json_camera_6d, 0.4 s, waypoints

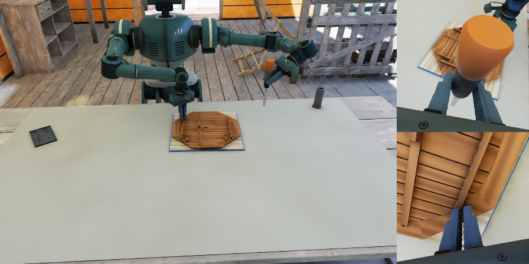R -76 -82 1486, 1 83 56, -85 30 -43, 5. L 300 -223 1316, -78 60 20, -21 -55 81, 29. Base. Camera 793, -1 -83 -55
{"right": {"position": [-0.076, -0.082, 1.486], "rotation": [0.520, 0.469, -0.714, -0.854, 0.297, -0.427], "gripper": 0.005}, "left": {"position": [0.300, -0.223, 1.316], "rotation": [-0.593, -0.588, -0.551, -0.212, -0.546, 0.811], "gripper": 0.029}, "base": [0.000, 0.000, 0.000]}

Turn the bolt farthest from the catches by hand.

{"right": {"position": [-0.076, -0.082, 1.486], "rotation": [0.658, 0.412, -0.630, -0.753, 0.372, -0.543], "gripper": 0.003}, "left": {"position": [0.300, -0.223, 1.315], "rotation": [-0.592, -0.589, -0.551, -0.212, -0.546, 0.811], "gripper": 0.000}, "base": [0.000, 0.000, 0.000]}
